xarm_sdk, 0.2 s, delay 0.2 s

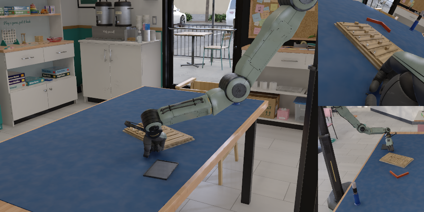R 628 -127 -1, 17 -17 -97, -48 -87 6, 0, tips 22 43 128, 24 70 131, 8 53 89, -13 49 80. Base. Camera 757 1294 637, -12 -95 -28, -99 12 -1
arm.set_servo_cartesian([628.1, -126.8, -1.0, 176.3, -13.4, -27.9])
arm.set_gripper_position(0)
arm.move_thumb(22.1, 42.9, 128.5)
arm.move_index(24.2, 69.9, 130.5)
arm.move_middle(7.8, 52.6, 89.4)
arm.move_ring(-13.3, 48.7, 79.6)
base.move(0.0, 0.0, 0.0)

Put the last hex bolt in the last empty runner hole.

arm.set_servo_cartesian([628.0, -126.6, -3.0, 176.3, -13.5, -27.9])
arm.move_thumb(22.4, 45.4, 128.8)
arm.move_index(24.7, 67.4, 130.5)
arm.move_middle(7.7, 52.7, 89.6)
arm.move_ring(-13.3, 48.0, 79.0)
